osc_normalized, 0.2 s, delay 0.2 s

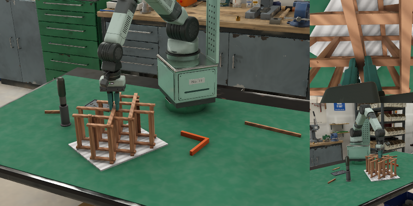R 406 268 175, 0 0 -100, -93 36 0, 13. Camera 739 1894 896, -27 -88 -40, -95 31 -3

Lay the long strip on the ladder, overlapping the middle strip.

[0.001, 0.000, 0.004, 0.000, 0.000, 0.000, 0.42]
